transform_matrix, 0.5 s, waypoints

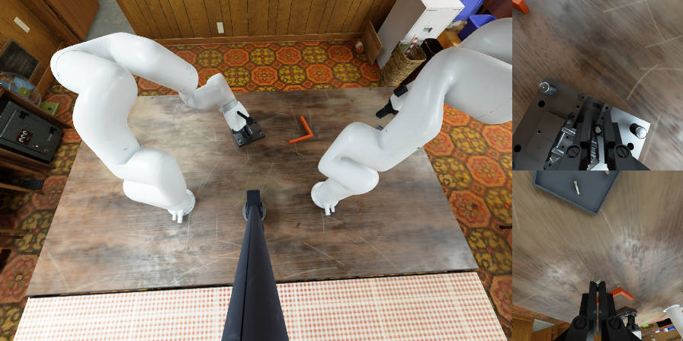R 399 -614 145, -6 42 -91, -93 31 20, 2. L 383 24 56, -38 -40 -83, -73 69 0, 12. Camera -104 -3 782, 36 -2 -93, -5 -100 0
right matrix: -0.367 -0.928 -0.059 0.399 -0.853 0.311 0.419 -0.614 -0.371 0.204 -0.906 0.145; gripper: 0.002
left matrix: -0.571 -0.728 -0.380 0.383 -0.608 0.686 -0.400 0.024 0.552 0.003 -0.834 0.056; gripper: 0.012

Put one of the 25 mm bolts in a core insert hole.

right matrix: -0.826 -0.562 -0.047 0.442 -0.504 0.700 0.505 -0.525 -0.251 0.441 -0.862 0.222; gripper: 0.000
left matrix: -0.515 -0.791 -0.331 0.389 -0.661 0.612 -0.435 0.005 0.546 -0.005 -0.838 0.084; gripper: 0.015
